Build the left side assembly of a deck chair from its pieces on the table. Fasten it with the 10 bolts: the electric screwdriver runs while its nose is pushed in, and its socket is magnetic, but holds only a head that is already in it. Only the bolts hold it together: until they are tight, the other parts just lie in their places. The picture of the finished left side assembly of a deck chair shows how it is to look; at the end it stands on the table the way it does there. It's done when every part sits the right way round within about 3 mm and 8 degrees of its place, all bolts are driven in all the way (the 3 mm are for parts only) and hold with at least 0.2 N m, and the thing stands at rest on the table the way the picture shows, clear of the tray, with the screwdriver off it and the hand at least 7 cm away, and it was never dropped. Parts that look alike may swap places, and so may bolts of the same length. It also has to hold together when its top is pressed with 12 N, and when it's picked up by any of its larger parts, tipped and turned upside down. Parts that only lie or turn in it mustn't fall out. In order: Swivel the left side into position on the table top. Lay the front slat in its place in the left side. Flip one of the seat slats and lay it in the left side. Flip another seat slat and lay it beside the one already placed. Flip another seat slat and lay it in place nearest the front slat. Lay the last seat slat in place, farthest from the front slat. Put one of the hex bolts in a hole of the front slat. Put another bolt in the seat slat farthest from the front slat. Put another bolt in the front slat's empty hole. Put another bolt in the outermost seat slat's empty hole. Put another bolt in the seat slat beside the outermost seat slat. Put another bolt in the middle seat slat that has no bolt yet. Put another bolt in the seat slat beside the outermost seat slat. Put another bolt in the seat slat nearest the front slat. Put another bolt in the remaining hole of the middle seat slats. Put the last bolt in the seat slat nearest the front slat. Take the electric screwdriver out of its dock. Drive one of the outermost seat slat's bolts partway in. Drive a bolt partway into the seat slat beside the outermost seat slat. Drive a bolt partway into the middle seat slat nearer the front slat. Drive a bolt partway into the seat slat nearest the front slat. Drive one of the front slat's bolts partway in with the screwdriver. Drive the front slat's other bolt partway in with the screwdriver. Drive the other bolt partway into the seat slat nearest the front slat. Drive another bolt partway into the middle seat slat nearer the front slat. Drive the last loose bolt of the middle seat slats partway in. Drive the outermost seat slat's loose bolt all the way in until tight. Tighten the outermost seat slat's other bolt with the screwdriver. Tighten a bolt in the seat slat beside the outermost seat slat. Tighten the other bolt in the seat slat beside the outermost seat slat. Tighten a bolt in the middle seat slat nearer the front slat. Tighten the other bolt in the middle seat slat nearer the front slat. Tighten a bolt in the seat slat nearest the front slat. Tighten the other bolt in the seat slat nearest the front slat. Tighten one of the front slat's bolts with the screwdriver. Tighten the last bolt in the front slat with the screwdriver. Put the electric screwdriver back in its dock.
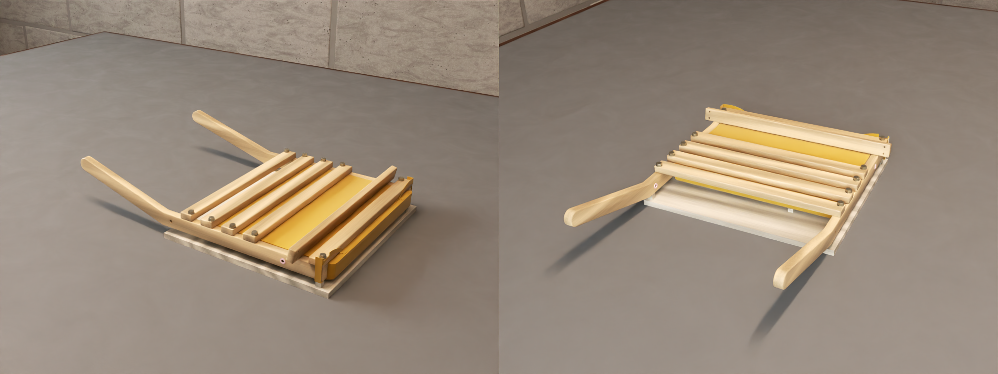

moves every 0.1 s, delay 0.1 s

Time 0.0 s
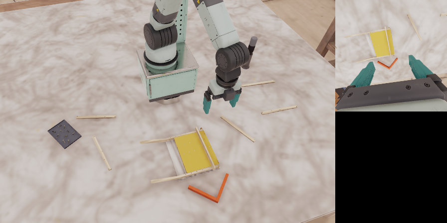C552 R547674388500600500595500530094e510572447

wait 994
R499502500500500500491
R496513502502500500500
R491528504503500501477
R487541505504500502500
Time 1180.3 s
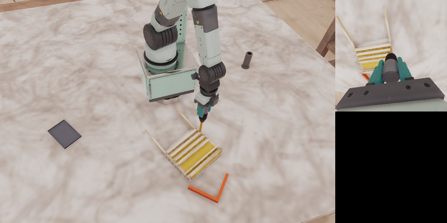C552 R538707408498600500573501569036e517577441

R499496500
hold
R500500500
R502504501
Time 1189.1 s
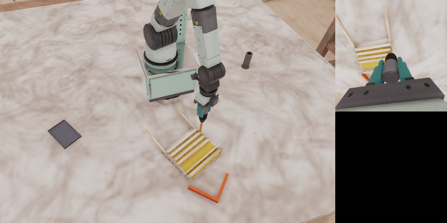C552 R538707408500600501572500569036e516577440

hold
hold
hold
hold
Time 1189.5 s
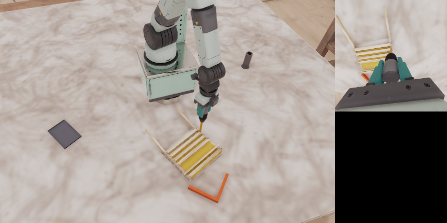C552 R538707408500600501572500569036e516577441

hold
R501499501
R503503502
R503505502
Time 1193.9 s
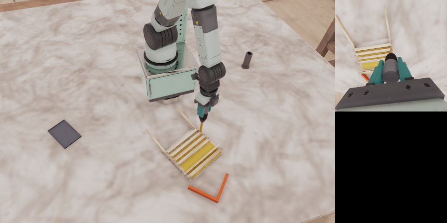C552 R539707408500600501572500569036e516577441

R501499501
R502503502
R503506502
R501503500
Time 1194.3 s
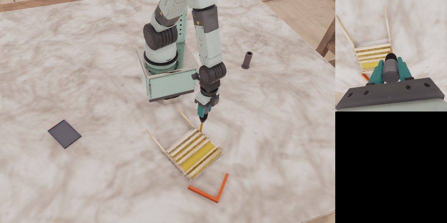C552 R539707408499600500572501569036e517577441

R499497498
R498497499
hold
hold
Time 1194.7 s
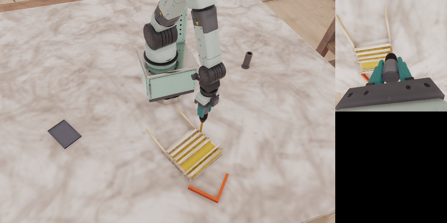C552 R539707408500600501572500569036e516577440

hold
hold
hold
hold
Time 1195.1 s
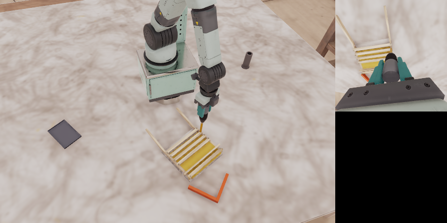C552 R539707408500600501572500569036e516577441

hold
hold
R501499500
R502502502
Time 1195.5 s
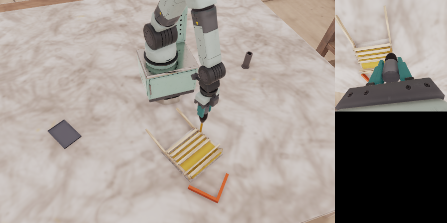C552 R539707408500600501572500569036e516577441

R503505503
R502503502
R499498500
R498497499
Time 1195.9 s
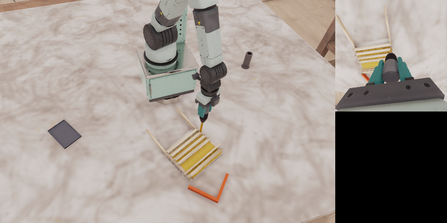C552 R539707408499600500572501569036e517577441

hold
hold
hold
hold
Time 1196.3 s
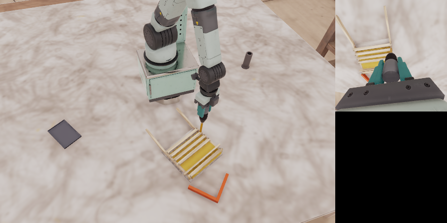C552 R539707408500600501572500569036e516577441

hold
hold
hold
hold
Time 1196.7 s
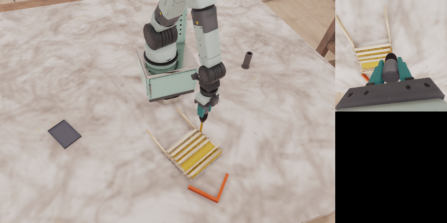C552 R539707408500600501572500569036e516577441

hold
R501500501
R503504502
R503505503
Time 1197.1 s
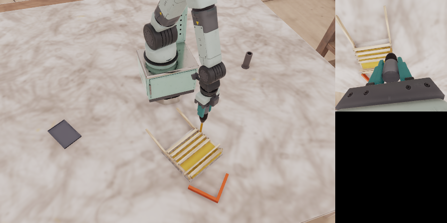C552 R539707408499600500572501569036e517577441

R500500500
R498496499
R498498499
hold
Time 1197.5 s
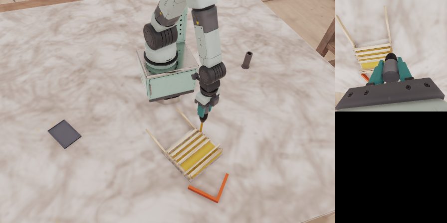C552 R539707408500600501572500569036e517577441

hold
hold
hold
hold
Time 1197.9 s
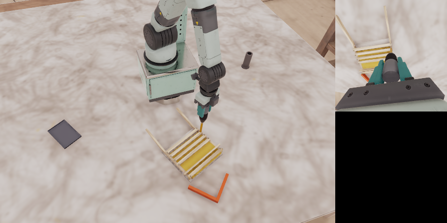C552 R539707408500600501572500569036e516577441

hold
hold
hold
R501499501
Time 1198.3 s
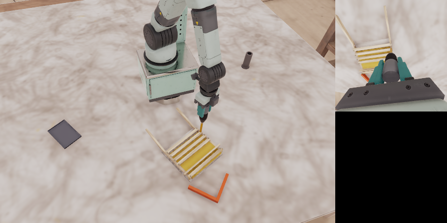C552 R539707408500600501572500569036e516577441

R502503502
R503506502
R501502501
R499497499
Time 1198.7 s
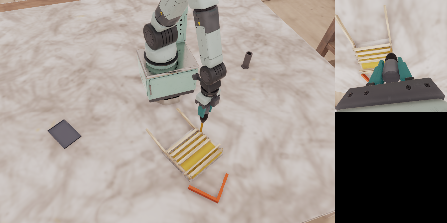C552 R539707408498600500572501569036e518577441

R498498499
hold
R500499500
hold
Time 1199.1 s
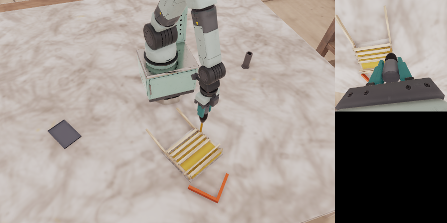C552 R539707408500600501572500569036e516577440

hold
hold
hold
hold
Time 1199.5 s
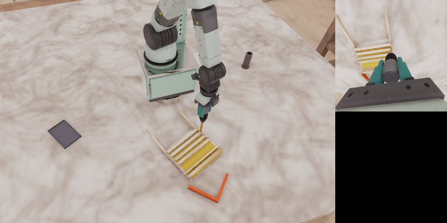C552 R539707408500600501572500569036e516577441

hold
R501499501
R502501502
R503505503
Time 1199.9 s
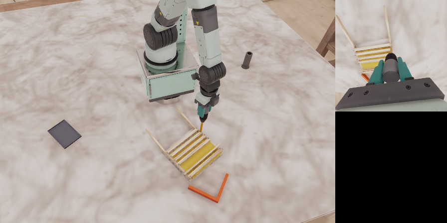C552 R539707408499600501573500569036e517577441

R502504502
R499498500
R498496499
hold
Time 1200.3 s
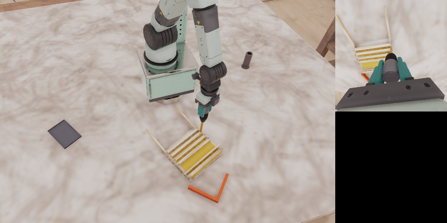C552 R539707408499600500572500569036e517577441

hold
hold
hold
hold
